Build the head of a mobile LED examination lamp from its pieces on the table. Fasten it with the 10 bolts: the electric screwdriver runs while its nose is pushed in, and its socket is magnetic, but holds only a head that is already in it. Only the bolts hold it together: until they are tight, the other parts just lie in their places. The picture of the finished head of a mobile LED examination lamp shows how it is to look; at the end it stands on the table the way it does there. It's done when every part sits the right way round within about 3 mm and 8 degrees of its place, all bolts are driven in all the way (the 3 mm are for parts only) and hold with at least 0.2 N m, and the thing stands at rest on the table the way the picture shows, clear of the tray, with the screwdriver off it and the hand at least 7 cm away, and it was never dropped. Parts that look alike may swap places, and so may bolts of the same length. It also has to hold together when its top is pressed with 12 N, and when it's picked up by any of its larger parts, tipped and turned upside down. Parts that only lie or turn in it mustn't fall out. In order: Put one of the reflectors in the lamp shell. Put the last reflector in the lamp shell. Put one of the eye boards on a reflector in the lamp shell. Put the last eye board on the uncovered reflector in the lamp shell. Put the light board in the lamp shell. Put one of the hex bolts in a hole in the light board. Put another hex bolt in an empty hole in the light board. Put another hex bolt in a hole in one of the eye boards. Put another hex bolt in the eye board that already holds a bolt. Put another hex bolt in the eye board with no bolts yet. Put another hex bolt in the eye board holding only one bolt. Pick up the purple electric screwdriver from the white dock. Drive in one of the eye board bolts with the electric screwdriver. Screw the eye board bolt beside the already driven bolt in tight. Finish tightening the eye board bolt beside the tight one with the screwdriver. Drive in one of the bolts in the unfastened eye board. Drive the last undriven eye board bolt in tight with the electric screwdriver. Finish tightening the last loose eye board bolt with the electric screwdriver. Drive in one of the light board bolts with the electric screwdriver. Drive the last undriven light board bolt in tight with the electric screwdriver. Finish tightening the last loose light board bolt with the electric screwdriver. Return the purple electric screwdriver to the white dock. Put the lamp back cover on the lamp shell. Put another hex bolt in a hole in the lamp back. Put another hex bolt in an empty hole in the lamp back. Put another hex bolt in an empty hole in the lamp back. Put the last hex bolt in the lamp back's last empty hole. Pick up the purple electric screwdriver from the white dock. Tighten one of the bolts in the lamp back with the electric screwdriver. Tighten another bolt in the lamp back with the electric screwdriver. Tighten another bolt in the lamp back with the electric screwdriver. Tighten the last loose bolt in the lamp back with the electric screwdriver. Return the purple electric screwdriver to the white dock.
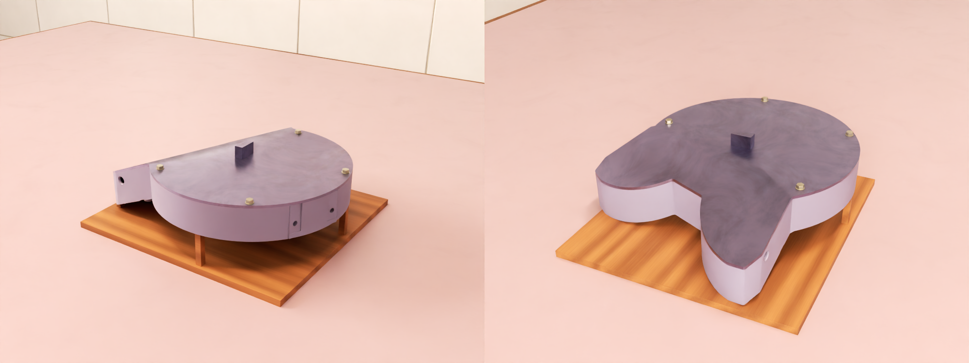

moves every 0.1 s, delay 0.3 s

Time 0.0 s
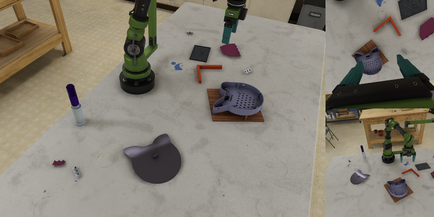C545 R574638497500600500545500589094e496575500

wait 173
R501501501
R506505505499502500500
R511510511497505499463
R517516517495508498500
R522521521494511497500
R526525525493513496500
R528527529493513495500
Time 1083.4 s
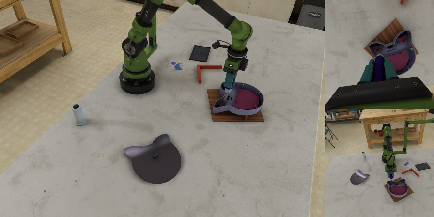C545 R572667455501600500551500586027e506580486

hold
hold
hold
hold
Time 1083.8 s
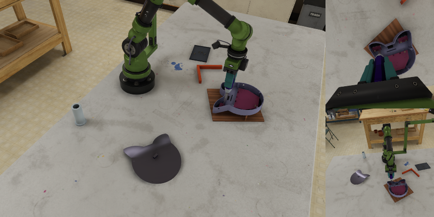C545 R572667455501600500551500586027e506580486

hold
hold
R502501498502500501500
R504502494506500504500
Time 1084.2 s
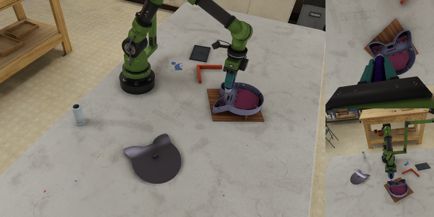C545 R572667455501600500551500586027e506580486

R507503491509500507500
R508503489511500508500
R509504488512500509500
R509505487513500509500
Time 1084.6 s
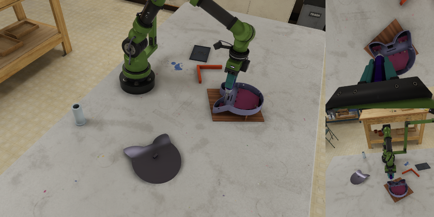C545 R573667454498600504551498586027e509582484

R509506488512500508500
R508506489511500508500
R506504493508500506500
R503501497504501502500
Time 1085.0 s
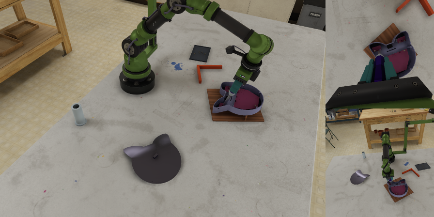C545 R577668448484596523552489585027e521593474

R503496498
R504490496
R503483494499500499500
R502478494497500498500
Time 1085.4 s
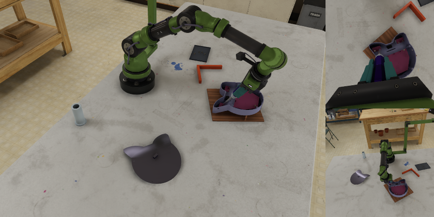C545 R579669445476591534554483583027e528604467

R499478497494500496500
R492483503490501493500
R487488507487502491500
R486490509486502490500
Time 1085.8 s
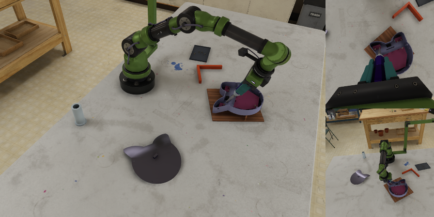C545 R580662443478592532554484583027e528604467

R486492509486502491500
R487495508486502491500
R490501506490501493500
R495508503495501496500
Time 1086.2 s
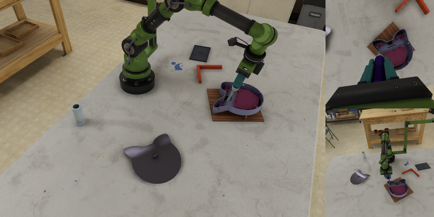C545 R576657446490598515554492584027e516588477

R499509501
R500504500
hold
hold
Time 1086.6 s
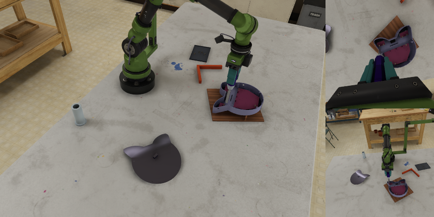C545 R571658448501600500556499583027e505580485

hold
hold
R500500500
hold
hold
R500499500
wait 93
R497500501499500498500
R492501504497500494500
R487501506497500491500
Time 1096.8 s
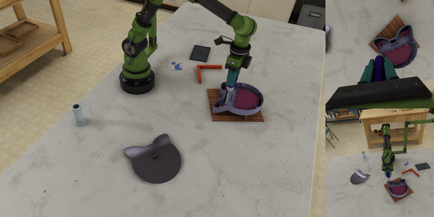C545 R571659448501600500556499583027e506580485

R485502505497500490500
R484503505497500490500
R484503506497500490500
R486505506497500490500
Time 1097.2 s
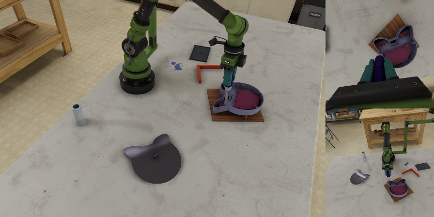C545 R568660450509600497556498583027e499577488

R489508505497500491500
R493510503498500494500
R498509500499500497500
R501507499
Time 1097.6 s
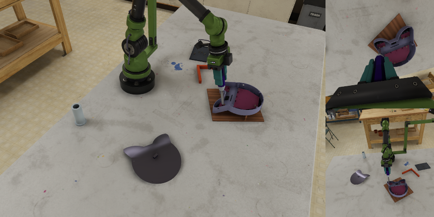C545 R562661452523597492555494583027e487573494

hold
hold
hold
hold
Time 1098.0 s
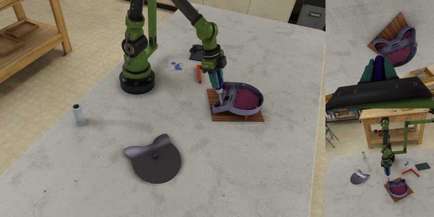C545 R560666453530595490554492584027e486573495

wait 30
R500501500
R500502500
R501503500
R501503499
R501502500
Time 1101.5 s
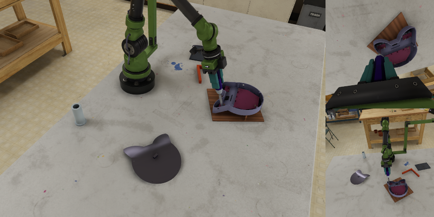C545 R560666453530595490554492584027e486573494

hold
R500502500
hold
hold
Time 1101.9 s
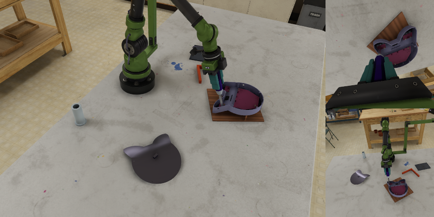C545 R561667453530595490554492583027e487573494

hold
hold
hold
hold
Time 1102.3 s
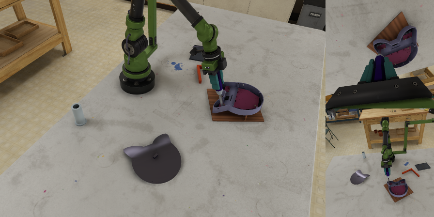C545 R561667453530595490554492584027e487573494

hold
hold
hold
hold
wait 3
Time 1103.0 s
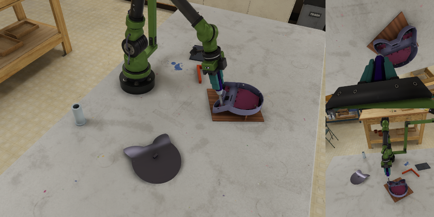C545 R561667453530595490554492584027e487573494

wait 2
R501503500
R501504500
R501504500
R500504500
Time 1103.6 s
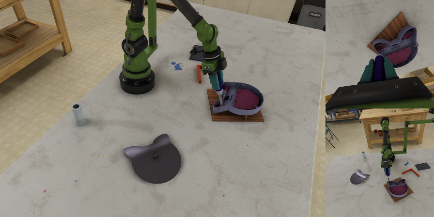C545 R561667453530595490554492584027e487573494

hold
hold
hold
R498503501
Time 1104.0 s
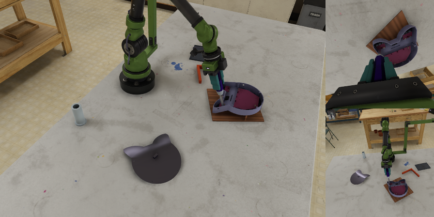C545 R561668452532594489554491584027e487573494

R498502501
R497501501
hold
hold
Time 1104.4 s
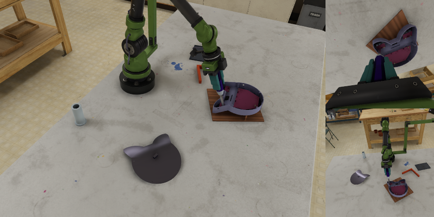C545 R561668452532594489554491584027e487573494

hold
hold
hold
hold
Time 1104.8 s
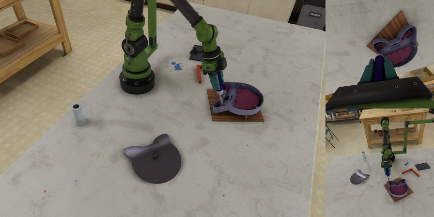C545 R561667453532594489554491584027e486573494

hold
hold
hold
hold
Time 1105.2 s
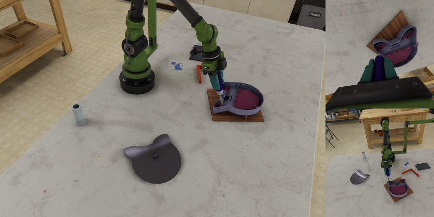C545 R561667453532594489554491584027e486573494

hold
hold
hold
hold
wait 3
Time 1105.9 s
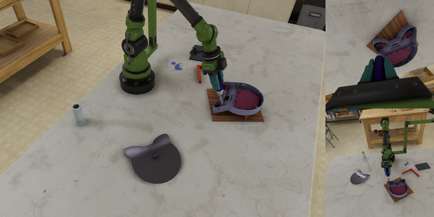C545 R561667453532594489554491584027e486573494

hold
hold
hold
hold
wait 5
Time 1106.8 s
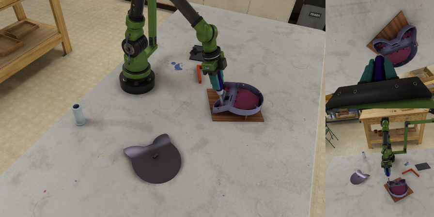C545 R561667453532594489554491584027e486573494

hold
hold
hold
hold
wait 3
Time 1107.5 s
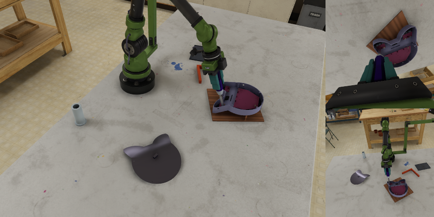C545 R561667453532594489554491584027e486573494

hold
hold
hold
hold
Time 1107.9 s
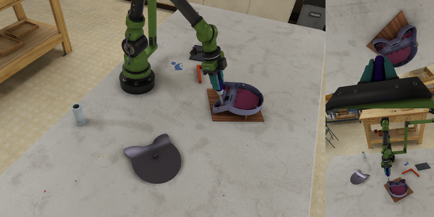C545 R561667453532594489554491584027e486573494

hold
hold
hold
hold
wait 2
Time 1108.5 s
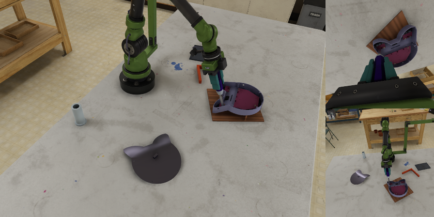C545 R561667453532594489554491584027e486573494

hold
hold
hold
hold
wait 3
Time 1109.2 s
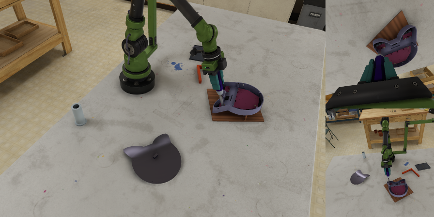C545 R561667453532594489554491584027e486573494

hold
hold
hold
hold
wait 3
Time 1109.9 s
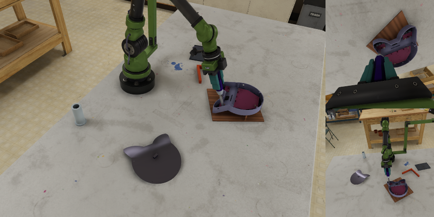C545 R561667453532594489554491584027e486573494

hold
hold
hold
hold
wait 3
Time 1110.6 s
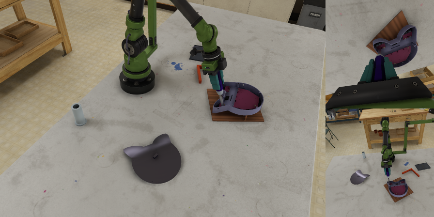C545 R561667453532594489554491584027e486573494

hold
hold
hold
hold
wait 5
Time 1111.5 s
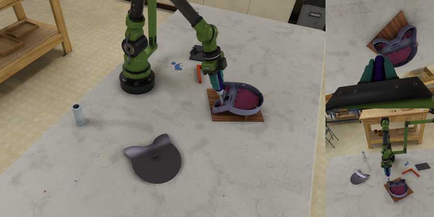C545 R561667453532594489554491584027e486573494

hold
hold
hold
hold
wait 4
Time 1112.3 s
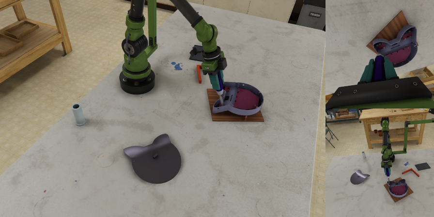C545 R561667453532594489554491584027e486573494

hold
hold
hold
hold
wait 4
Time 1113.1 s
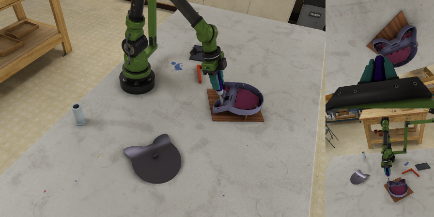C545 R561667453532594489554491584027e486573494

hold
hold
hold
hold
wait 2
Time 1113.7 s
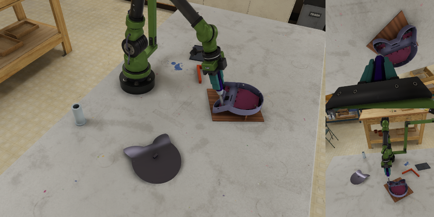C545 R561667453532594489554491584027e486573494

hold
hold
hold
hold
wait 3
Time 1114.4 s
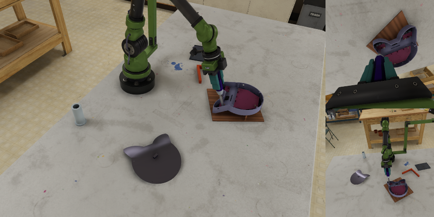C545 R561667453532594489554491584027e486573494

hold
hold
hold
hold
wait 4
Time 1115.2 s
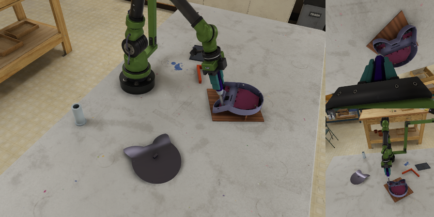C545 R561667453532594489554491584027e486573494

hold
hold
hold
hold
